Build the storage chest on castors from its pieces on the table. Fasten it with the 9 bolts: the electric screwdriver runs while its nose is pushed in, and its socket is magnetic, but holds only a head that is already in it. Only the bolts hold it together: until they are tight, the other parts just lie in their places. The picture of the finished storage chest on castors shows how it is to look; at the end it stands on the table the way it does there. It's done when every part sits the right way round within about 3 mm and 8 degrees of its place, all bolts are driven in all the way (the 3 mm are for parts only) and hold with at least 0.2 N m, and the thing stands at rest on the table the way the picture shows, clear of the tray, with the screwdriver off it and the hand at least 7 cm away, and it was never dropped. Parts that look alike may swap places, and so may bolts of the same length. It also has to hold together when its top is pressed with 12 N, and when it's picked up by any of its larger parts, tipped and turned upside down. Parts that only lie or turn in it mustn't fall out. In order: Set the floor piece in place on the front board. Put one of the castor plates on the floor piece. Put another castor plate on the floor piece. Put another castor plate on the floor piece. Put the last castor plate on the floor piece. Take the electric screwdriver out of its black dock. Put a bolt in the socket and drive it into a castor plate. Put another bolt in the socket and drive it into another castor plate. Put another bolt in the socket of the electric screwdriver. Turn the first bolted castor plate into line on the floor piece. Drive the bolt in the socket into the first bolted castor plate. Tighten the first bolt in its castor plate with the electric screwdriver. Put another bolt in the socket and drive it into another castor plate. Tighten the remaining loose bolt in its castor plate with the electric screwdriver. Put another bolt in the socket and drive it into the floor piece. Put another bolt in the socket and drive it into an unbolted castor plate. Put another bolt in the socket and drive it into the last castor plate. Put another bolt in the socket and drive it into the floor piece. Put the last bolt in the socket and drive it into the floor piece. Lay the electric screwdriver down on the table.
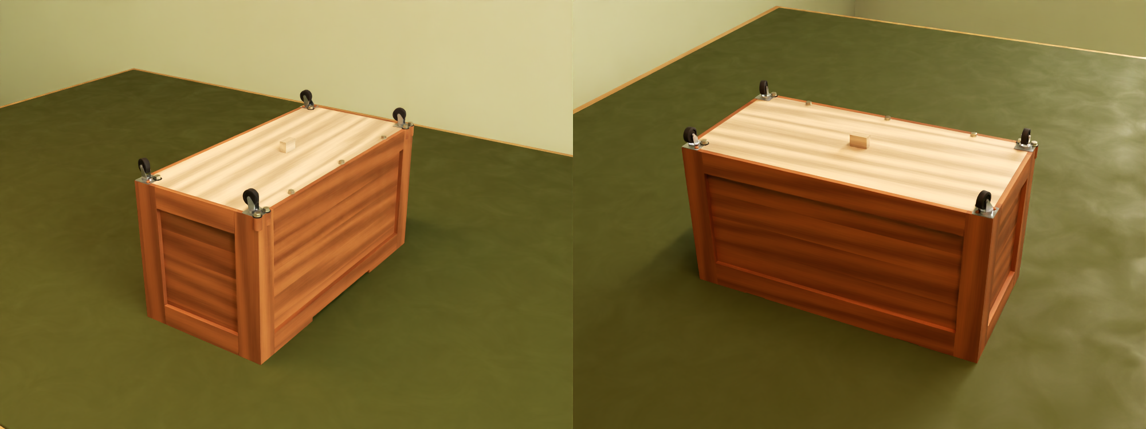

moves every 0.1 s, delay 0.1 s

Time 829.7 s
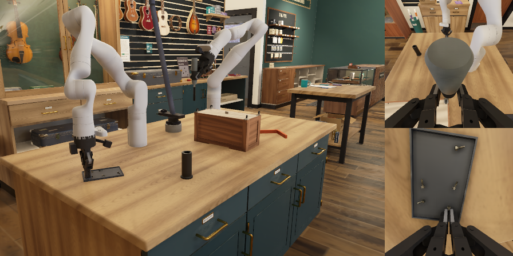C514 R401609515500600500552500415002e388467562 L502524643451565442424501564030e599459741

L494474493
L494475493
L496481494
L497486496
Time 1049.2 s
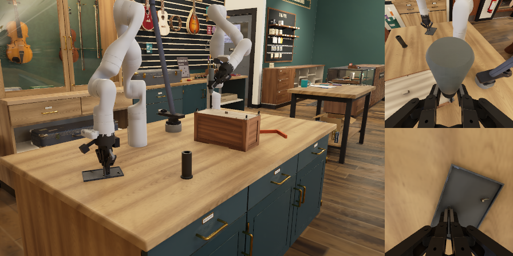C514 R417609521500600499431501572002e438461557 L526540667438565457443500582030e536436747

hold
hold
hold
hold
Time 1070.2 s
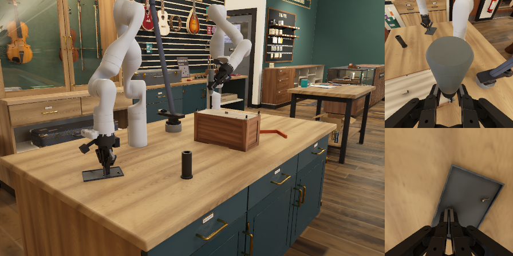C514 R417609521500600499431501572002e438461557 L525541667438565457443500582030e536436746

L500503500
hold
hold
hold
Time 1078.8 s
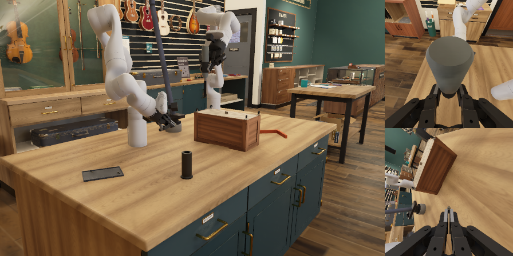C514 R479569560548554570516572433002e414468549 L514513587460566436415500553030e519445711

R516491511498491483500
R517491510498492483500
R517491510498493483500
R516491510498493482500
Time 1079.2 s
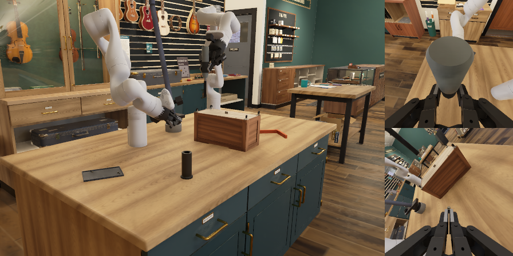C514 R486565564551544574541563434002e412473546 L514513587460566436415500553030e519445711

R516492510497493482500
R516492509497494482500
R516492510497494482500
R515492511497495482500
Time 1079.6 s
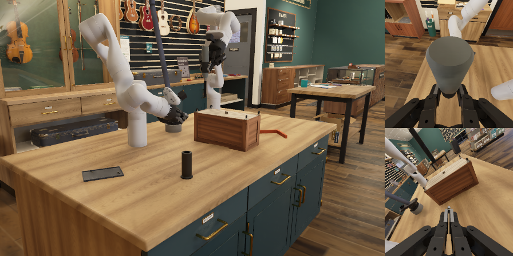C514 R493562569553534578562546437002e409479541 L514513587460566436415500553030e519445711

R516491511498495482500
R516491510497496481500
R516491510497496481500
R516491511497497482500
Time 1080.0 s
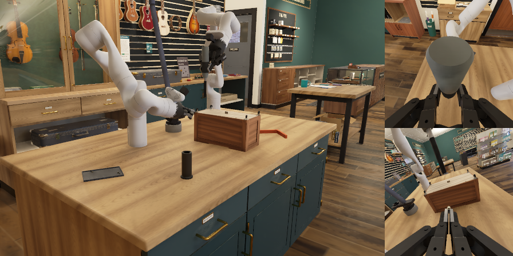C514 R499558573555522580577524441002e407487536 L514513587460566436415500553030e519445711

R517490513497497482500
R518491515497498484500
R517493519498499488500
R515494520499500493500
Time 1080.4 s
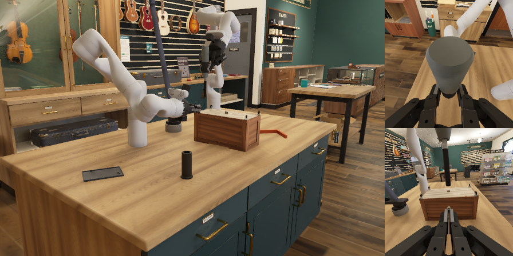C514 R507554579556512582582502443002e406494533 L514513587460566436415500553030e519445711

R511496516
R507498510
R503500505
hold
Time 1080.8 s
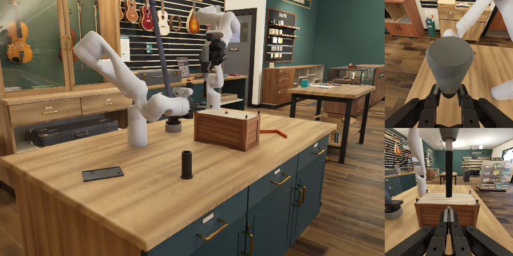C514 R511553585557510582582499443002e408494532 L514513587460566436415500553030e519445711

hold
hold
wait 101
L500500500
L499504499
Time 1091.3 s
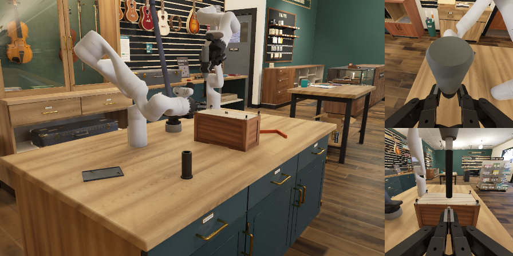C514 R511553585557511582582499443002e408494532 L514513587460566436415500553030e519445711

L497509498
L497511498
L498509498
L500505499
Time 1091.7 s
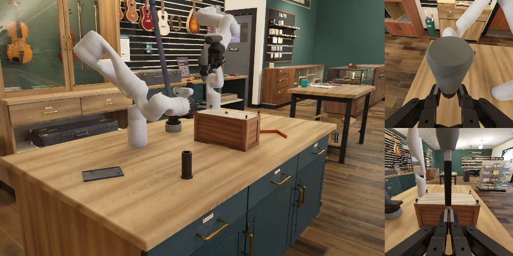C514 R511553585557511582582499443002e408494532 L513517586460566436415500553030e519446710

L500504500
hold
R500499500
hold
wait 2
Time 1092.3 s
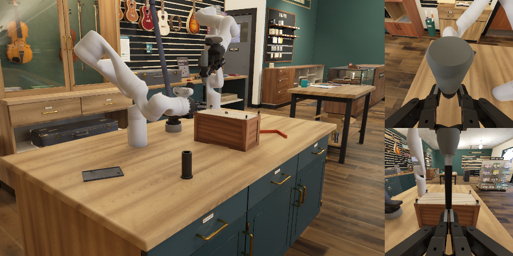C514 R511553585557511582582499443002e408494532 L513518586460565436415500553030e519446710

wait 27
L500500501
L501501501
hold
L501500501
L501500501
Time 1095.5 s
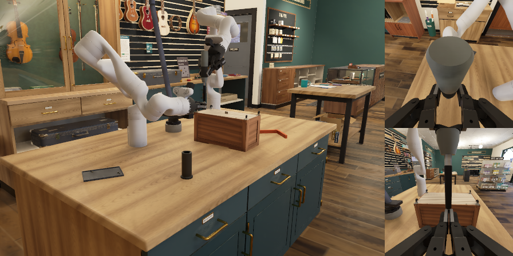C514 R511553585557511582582499443002e408494532 L513518586459565436415499553030e519446710

hold
hold
hold
hold
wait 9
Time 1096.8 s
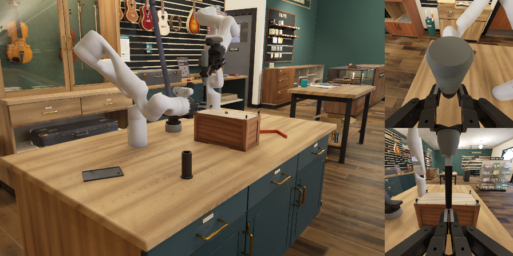C514 R511553585557511582582499443002e408494532 L513518586460566436415500553030e519446710

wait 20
L499500499
L499500498
hold
L500500499
hold
hold
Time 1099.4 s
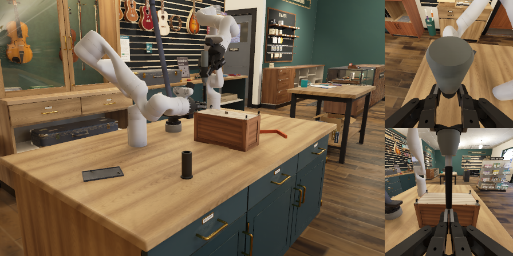C514 R511553585557511582582499443002e408494532 L513518586460566437415499553030e519446709

L500500499
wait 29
L500501499
L499502500
L499503500
L499504499
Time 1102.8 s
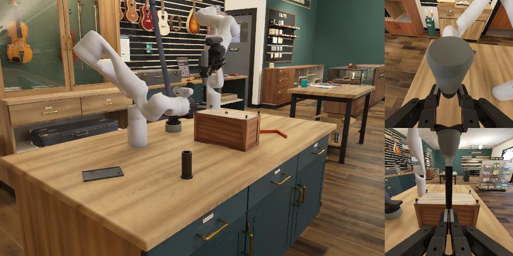C514 R511553585557511582582499443002e408494532 L513518586460566437415499553030e519446709

L499506499
L499507499
L500507499
hold
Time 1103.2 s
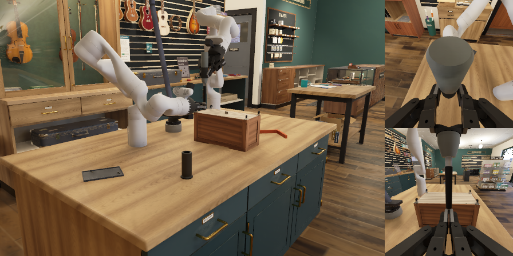C514 R511554585557511581582499443002e408494532 L513519585460566436415500553030e519446709

L499505499
hold
L500502499
L500501500
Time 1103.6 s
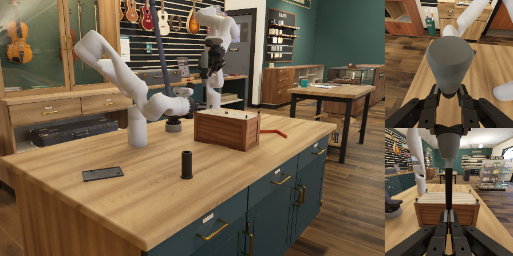C514 R511554585557511581582499443002e408494532 L513519585460566437415499553030e519446709

L501500500
L500499500
hold
L500500499
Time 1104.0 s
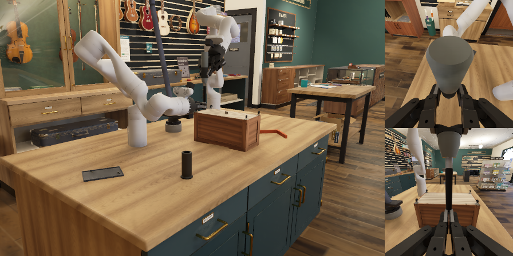C514 R511553585557511582582499443002e408494532 L513519585460566437415499553030e519446709

hold
hold
hold
hold
hold
L500500500
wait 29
R500500500500500500514
R500500500500500500503 L500499500
L500498500
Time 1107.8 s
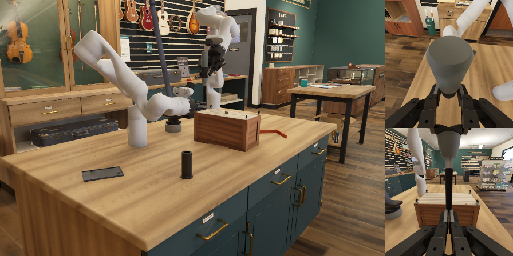C514 R511553585557511582582499443002e408494532 L513519585460566437415499553030e519446709

hold
L500497500
R497501496 L502495501
R493502490 L504492503
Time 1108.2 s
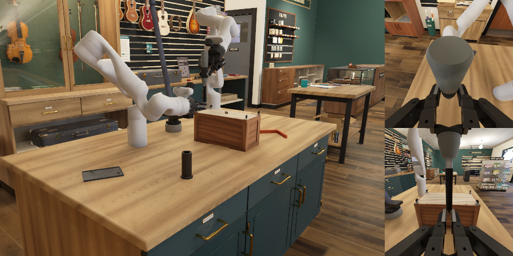C514 R511553585556511582582499443008e407494532 L513518585460566436415500553030e519446709

R485505483500500503500 L514493509
R478507480499500506500 L528497516
R472509480498501511500 L539504523
R469512481497502516500 L542508526
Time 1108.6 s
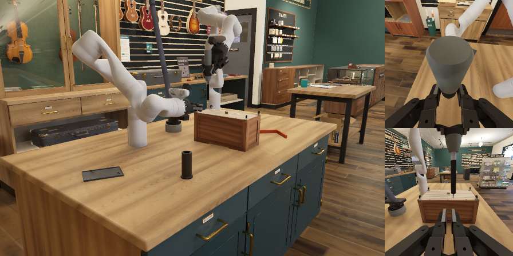C514 R504555578556515581582503443008e404491535 L522517590460566436415500553030e524444713

R468513483497503519500 L542510527
R467513485497503519500 L544509527e513498503
R467513485497504518500 L545507526
R467513485497505518500 L545508526
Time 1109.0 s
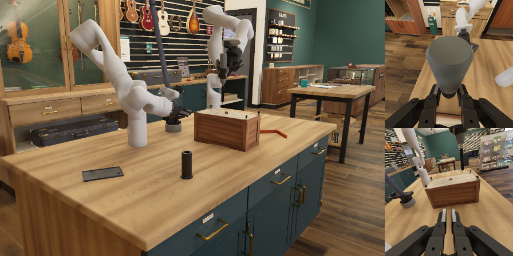C514 R490561571554532578576522439008e402479543 L539521601460565436415500553030e530443715

R467513484496505518500 L546509525
R467512485496505518500 L547508524
R467512485496506518500 L547509524
R466513485496507518500 L545510525
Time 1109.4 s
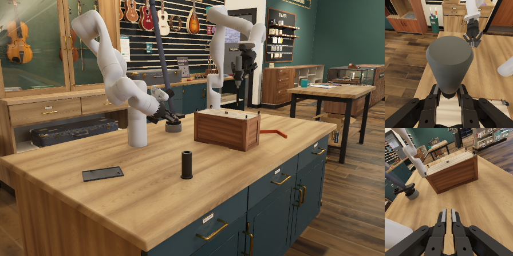C514 R476566565550549571563537431008e402470551 L559524612460566436415500553030e538443713

R466514485496508517500 L543510525e519506486
R467514485495508517500 L542511524
R469514486495508517500 L535513520
R470513487495509516500 L526516514
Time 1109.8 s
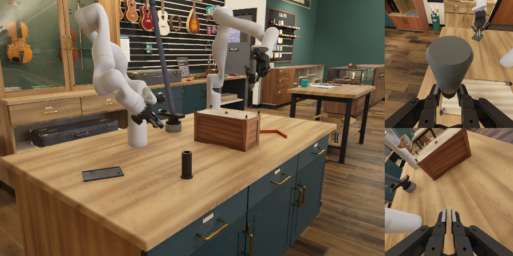C514 R462572558544565562544545422008e403463558 L577529622460566436415500553030e546446708

R469513487495509516500 L513516507
R469512486494510515500 L506512503
R469512486494510515500 L501506500
R467513486494511515500 L500502500
